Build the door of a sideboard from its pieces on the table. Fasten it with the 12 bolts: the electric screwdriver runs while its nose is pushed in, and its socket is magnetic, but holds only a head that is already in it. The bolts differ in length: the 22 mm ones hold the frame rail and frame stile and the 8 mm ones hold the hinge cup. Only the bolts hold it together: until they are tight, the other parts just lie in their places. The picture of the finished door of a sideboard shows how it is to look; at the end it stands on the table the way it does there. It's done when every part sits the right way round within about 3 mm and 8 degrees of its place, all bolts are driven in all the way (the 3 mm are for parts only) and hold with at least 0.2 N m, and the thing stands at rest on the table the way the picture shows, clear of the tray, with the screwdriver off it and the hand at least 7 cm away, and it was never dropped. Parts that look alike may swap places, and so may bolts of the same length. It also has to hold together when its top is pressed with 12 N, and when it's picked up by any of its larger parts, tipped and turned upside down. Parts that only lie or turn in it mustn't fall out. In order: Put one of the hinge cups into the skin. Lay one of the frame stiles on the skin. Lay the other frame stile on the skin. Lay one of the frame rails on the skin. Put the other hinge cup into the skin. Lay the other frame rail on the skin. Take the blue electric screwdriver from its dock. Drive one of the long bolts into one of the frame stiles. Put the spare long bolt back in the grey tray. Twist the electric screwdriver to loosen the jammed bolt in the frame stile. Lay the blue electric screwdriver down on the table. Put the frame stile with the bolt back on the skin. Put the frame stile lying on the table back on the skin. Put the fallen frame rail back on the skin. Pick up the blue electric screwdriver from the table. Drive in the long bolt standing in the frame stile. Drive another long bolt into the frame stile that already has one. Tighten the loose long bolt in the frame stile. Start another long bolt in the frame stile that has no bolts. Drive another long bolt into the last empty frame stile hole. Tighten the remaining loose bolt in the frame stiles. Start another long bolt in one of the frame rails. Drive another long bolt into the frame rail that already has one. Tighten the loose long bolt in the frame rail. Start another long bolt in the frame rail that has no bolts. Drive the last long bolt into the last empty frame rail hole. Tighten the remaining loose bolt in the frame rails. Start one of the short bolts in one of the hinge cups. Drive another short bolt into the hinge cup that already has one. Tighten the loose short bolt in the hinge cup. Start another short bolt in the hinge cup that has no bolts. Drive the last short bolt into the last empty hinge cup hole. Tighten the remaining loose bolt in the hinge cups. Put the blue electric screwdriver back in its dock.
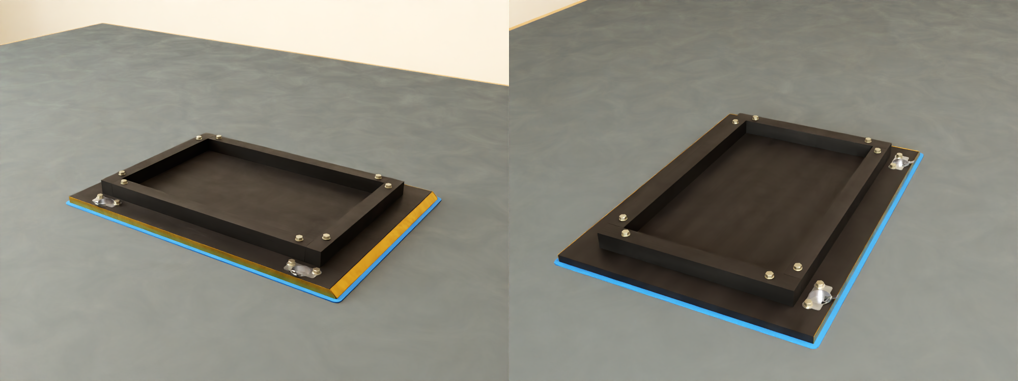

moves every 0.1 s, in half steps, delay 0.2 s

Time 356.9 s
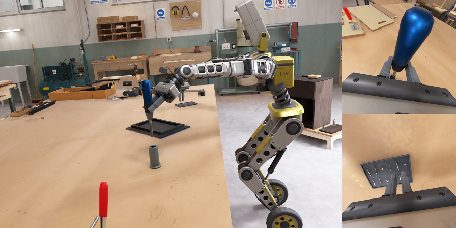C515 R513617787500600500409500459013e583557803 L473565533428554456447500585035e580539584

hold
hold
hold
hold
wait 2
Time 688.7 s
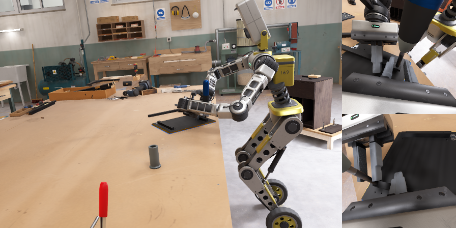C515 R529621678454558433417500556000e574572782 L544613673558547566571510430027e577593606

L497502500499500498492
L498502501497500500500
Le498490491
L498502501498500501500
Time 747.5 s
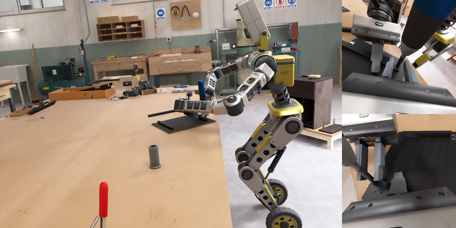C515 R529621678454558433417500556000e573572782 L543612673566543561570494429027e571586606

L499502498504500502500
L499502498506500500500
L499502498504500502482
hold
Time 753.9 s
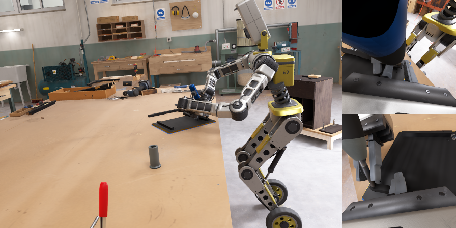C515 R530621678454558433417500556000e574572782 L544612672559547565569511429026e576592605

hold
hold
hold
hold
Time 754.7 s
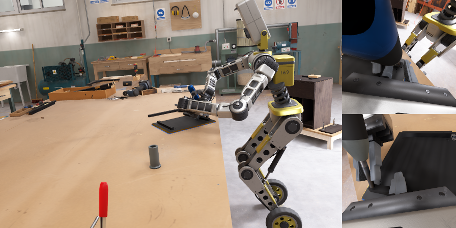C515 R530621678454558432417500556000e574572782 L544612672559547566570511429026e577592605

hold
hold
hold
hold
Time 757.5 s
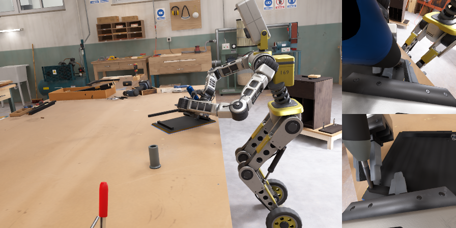C515 R530621678454558432417500556000e574572782 L544612672559547566570511429026e577592605

hold
hold
hold
hold
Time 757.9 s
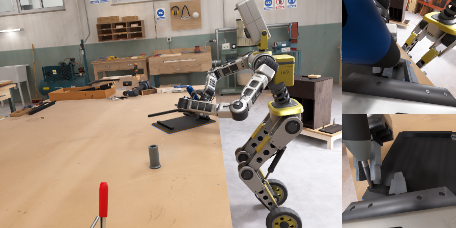C515 R530621677454558432417500556000e574572782 L544612672558547566570511430027e577592605

hold
hold
hold
hold
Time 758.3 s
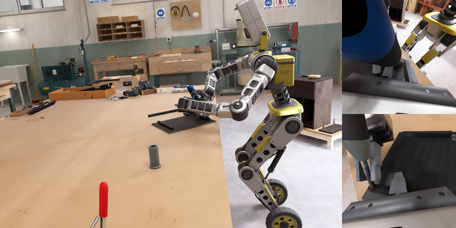C515 R530621677454557432417500556000e574572782 L544612672559547566570511429026e577592605

hold
hold
hold
hold
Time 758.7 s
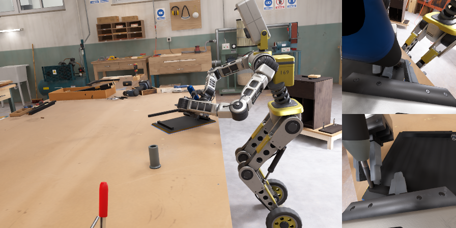C515 R530621677454557432417500556000e574572782 L544612672559547566570511429026e577592605

hold
hold
R508544506
R504542507
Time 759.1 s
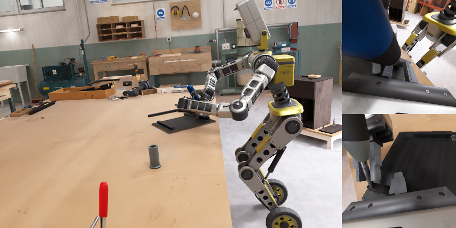C515 R529621678453558433418500557000e573572782 L544612672559547566570511429026e577592605

hold
hold
hold
hold
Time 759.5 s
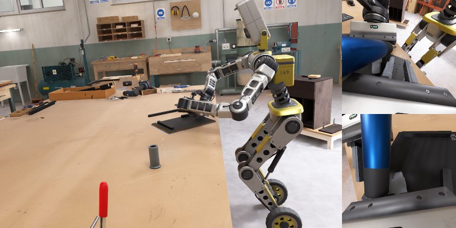C515 R529621678454558433417499556000e574572782 L544613672559547565570511429026e577592605

hold
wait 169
Le498492494
hold
L496500501498498501500e496488490
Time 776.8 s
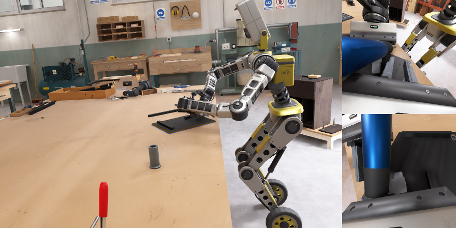C515 R529621678454558433417499556000e574572782 L544612672559547565570510429026e577592605

hold
L494502500497496503500
L494502500497496503500
L494502500497496503500
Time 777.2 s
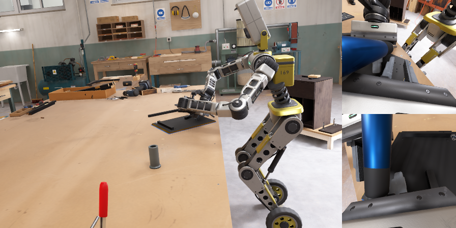C515 R529621678454558433417500556000e574572782 L544612672558548566571510430026e576590604

L494502500497496503500
L493502498497496503500
L493502498497496503500
L494502500497496503500
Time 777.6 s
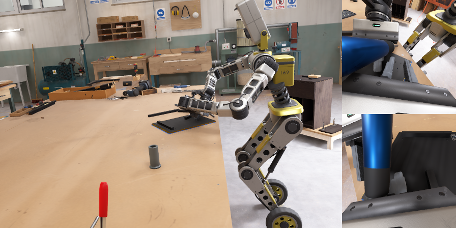C515 R529621678454558433417500556000e574572782 L543613672555551566573510432026e577590603

L494502500
L494500500498498501500
L494500500498498501514
hold
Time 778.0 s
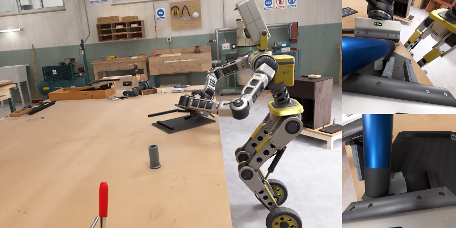C515 R529621678454558433417499556000e574572782 L543613672553553566574509434026e577589602

hold
hold
L497502500500500500515
hold
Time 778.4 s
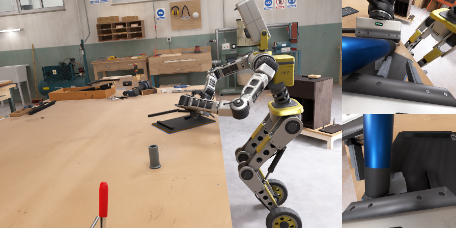C515 R529621678454558433417499556000e574572782 L542613672552553567575509434040e577589602

L497502500500500500515
hold
L499502498500500500515
hold
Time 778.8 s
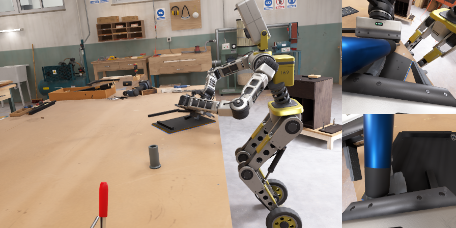C515 R529621678454558433417499556000e574572782 L542613672552553567575509434070e577589602

L497502500500500500515
hold
L497502500501500502510
hold
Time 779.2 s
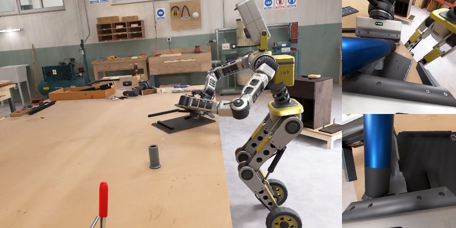C515 R529621678454558433417499556000e574572782 L542613672552553567575509434100e577589602

L499500498500500500500
hold
hold
L497502500
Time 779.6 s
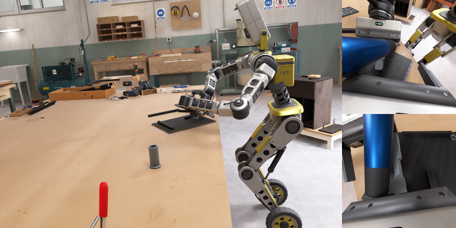C515 R529621678454558433417499556000e574572782 L542613672552553567575509434110e577589602

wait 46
L498500501500498500500
L498500504502498499500
L498500504503496497500
L498500504504494499500
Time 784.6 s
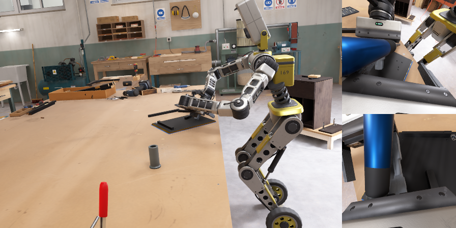C515 R529621678454558433417499556000e574572782 L542613672552553567575509435110e577589601

L498500504504494499500
L498498507505496496500
L498498507505496496500
L500498506503496497500e503498495
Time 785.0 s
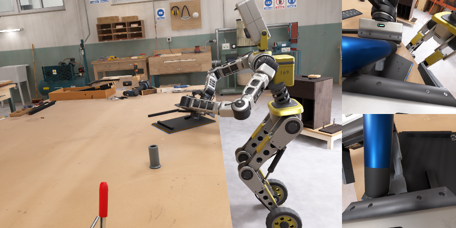C515 R529621678454558433417499556000e574572782 L543612673550551570578510438110e578590601

L500498506503496497500
L500498506506498498500
L500498503507498496500
L500496503507500496500
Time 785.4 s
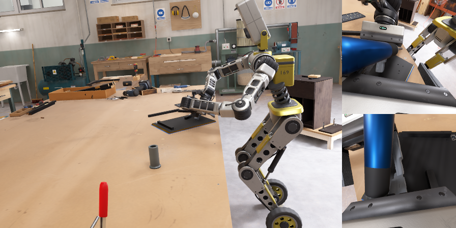C515 R529621678454558433417499556000e574572782 L543611674549548573580509440110e579590600

L501496504507500496500
L501496504507500496500
L500498503506500495500
L500498503506500495500
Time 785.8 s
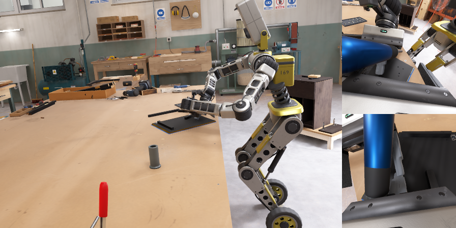C515 R529621678454558433417499556000e574572782 L543610675550543576580510441110e580591601

L500498503507500496500
L500498503507500496500
L500496503507500496500
L500496503505502496500
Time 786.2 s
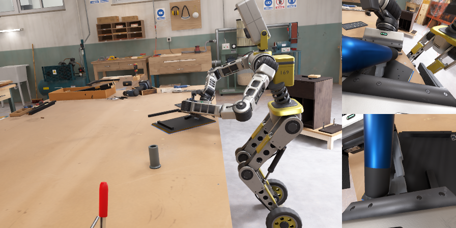C515 R529621678454558433417499556000e574572782 L544609676551536578581510442110e580592601

L498498501505502496500
L498498501505502496500
L498498501506500498500
L500498503506500498500
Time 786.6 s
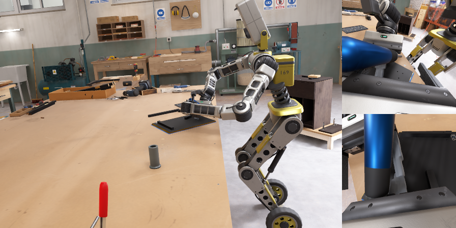C515 R529621678454558433417499556000e574572782 L544608677553531579581510442110e580593602

L500498503505500496500
L498496501505502496500
L498496501506502498500
L498496501506500498500
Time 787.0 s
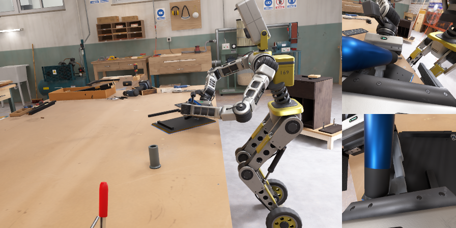C515 R529621678454558433417499556000e574572782 L545608677553527580581510443110e580594603

L500498500505500496500
L500498500503500497500
L500498500
L498500501503500500500
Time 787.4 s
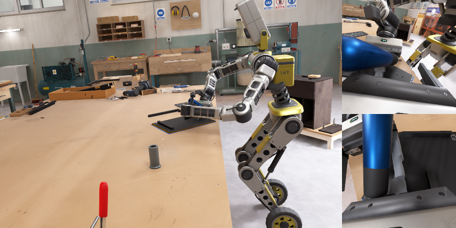C515 R529621678454558433417499556000e574572782 L545607678554522581581510443110e581595604

hold
hold
hold
hold
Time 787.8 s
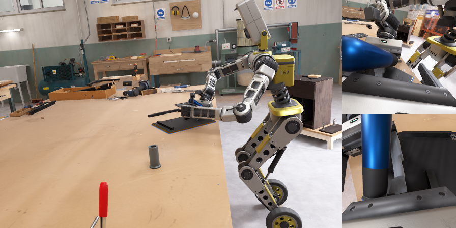C515 R529621678454558433417499556000e574572782 L545606678555520581581511443110e581595604

hold
hold
hold
L499500498
hold
hold
L497502500
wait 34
L497502500500502500496
hold
L497502500500500500495
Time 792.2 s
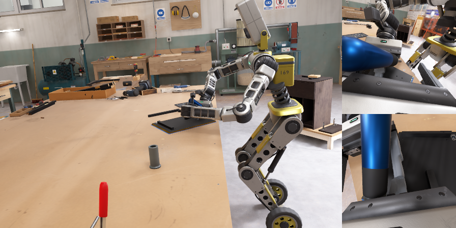C515 R529621678454558433417499556000e574572782 L545606678555520581581511443110e581595604

L496502501
L494500502498500501496
L493500501
L494500500500500500496
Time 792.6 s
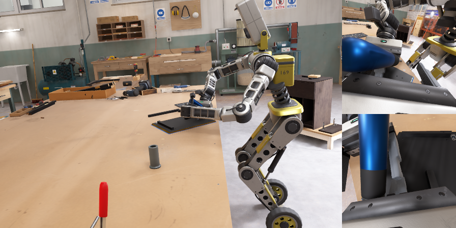C515 R529621678454558433417499556000e574572782 L545607678555520581581510443102e581595604

L496502501
L496502501500500500496
hold
L494502500
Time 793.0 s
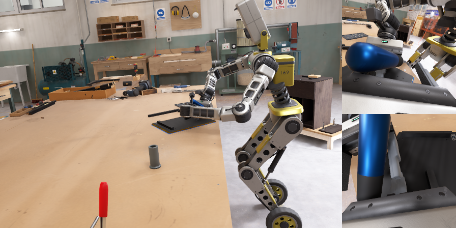C515 R529621678454558433417499556000e574572782 L544606678555520581581510442094e580595605

hold
hold
hold
hold
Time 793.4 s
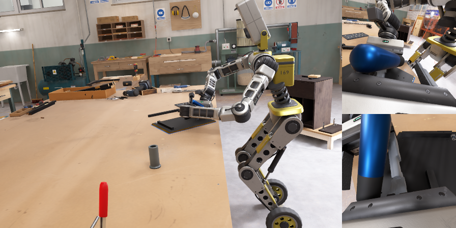C515 R529621678454558433417499556000e574572782 L544606678555520581581510442090e579595605

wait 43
L497500500501500502460
L497500500501500502460
L500502500500500500460
L496502501500500500460
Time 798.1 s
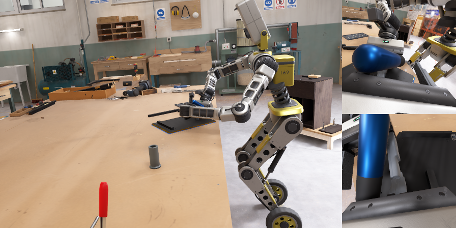C515 R530621678454558433417500556000e574572782 L544606678555520581581511442070e579595605

L496500501500500500490
L493500504500496503490
L493500504501496504490
L493500504503496503490
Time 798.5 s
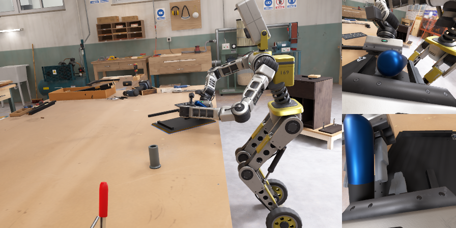C515 R530621678455558432417500556000e574571782 L544607678557520580580509441047e579595605

hold
hold
hold
hold
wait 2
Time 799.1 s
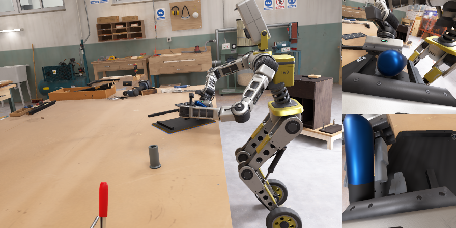C515 R530621678455558432417500556000e573571782 L544607678557520580580509441046e579595605

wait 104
R501540507
R501538507
R501536507
R501532507
R501530507
R501528504
R501524504
R501522504
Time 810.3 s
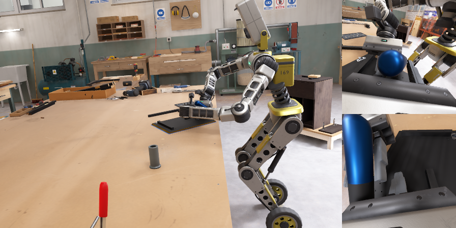C515 R530621678455559433417500556000e573571782 L544607678557520580580509441045e579595606

R501520507
R499516508
R498514510 L493498504501494504490
R495510510 L493500501500494503490
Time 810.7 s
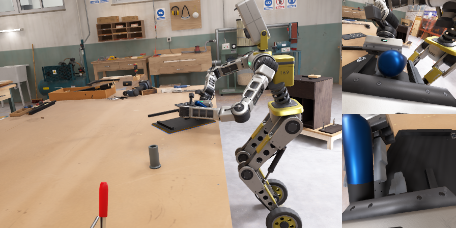C515 R530621679455560434417500556000e573570783 L544607678557520580580509440044e579595606

R496508511 L494500500498496504490
R495506510 L494500502500496506490
R498502510 L498500501501498504490
R496498511 L499500498501498502490
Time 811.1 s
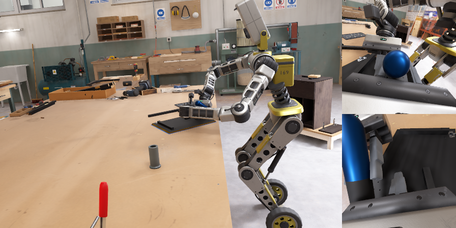C515 R529621680455561434418500557000e573569783 L544606678556520580580509441038e579595605

R495496510 L499500498500498500490
R497492508
R498490513
R500484518e503478516
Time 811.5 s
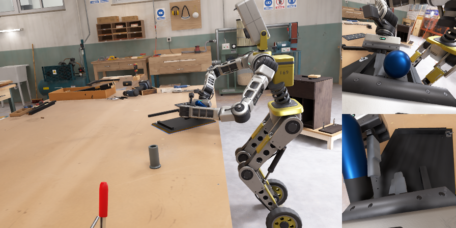C515 R529621682455562435418500557000e573568785 L543606678555520581581511442038e579595605

R501478523
R504474526
R504474529
R502472527
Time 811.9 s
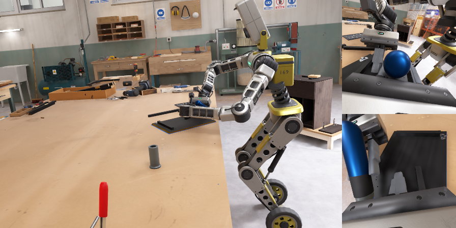C515 R529618685455562435418500557000e574564788 L543606678555520581581511442038e580594605

R504472526
R501472526
R503472524
R501478520e506472516
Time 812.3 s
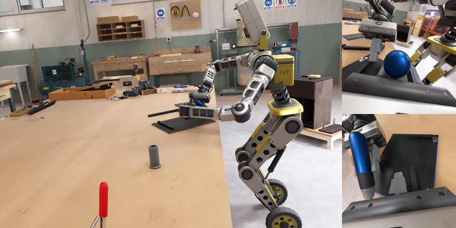C515 R529611692455562435418500557000e576559793 L543606678555520581581511442038e580595605

R502486514 Le499502498
R501494507 L500500500
hold
hold
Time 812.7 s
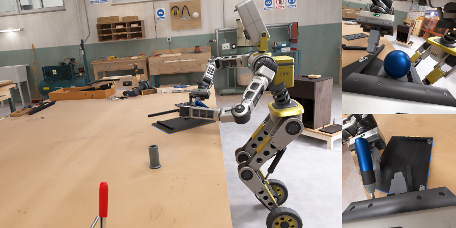C515 R529607696455562435418500557000e578553797 L543606678555520581581511442038e579596605

hold
hold
hold
hold
hold
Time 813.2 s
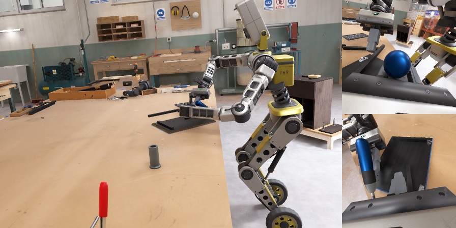C515 R530606696455562435418500557000e578553797 L543606678555520581581511442038e580595605

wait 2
L498498501497502500500
L497498500
L497498500
L497498500499502498500
L497496500499504498500
L497496500
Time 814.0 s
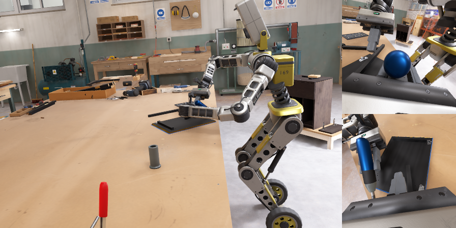C515 R530606696455562435418500557000e578552797 L543606678556521580581510442038e579595605

L497496500500502500500
L497496500499502498500
L497496500499502498500
L498496501500504497500
